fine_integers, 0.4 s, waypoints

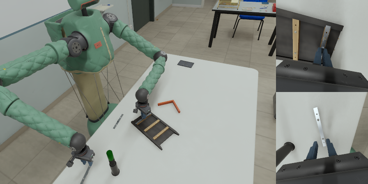R 510 -740 61, -1 0 -100, -98 -22 1, 29. L 638 -275 36, 0 0 -100, -93 37 0, 7. Camera 1070 -1028 1011, -40 65 -65, 88 46 -8
50969,-73981,6149,24484,-19598,-44,2884,63812,-27536,3636,17595,-25964,-19,677

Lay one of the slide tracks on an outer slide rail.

50951,-73966,6193,24483,-19593,-42,2884,63702,-27485,3356,17635,-26022,-34,0
